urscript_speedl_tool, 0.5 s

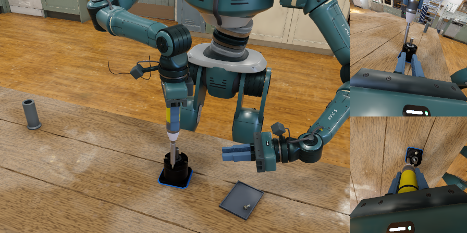R 0 465 692, 0 100 0, -14 0 99, 34. L 143 568 691, -97 20 12, 12 0 99, 16. Base. Camera 676, 1 55 84, 100 -1 0

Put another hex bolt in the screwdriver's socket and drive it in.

speedl(in_tool([0.000, 0.000, -0.004, 0.00, 0.00, 0.00]), a=5) # right
rq_move(203) # right
speedl(in_tool([0.000, 0.000, 0.000, 0.00, 0.00, 0.00]), a=5) # left
rq_move(217) # left
set_base([0.000, 0.000, 0.000])
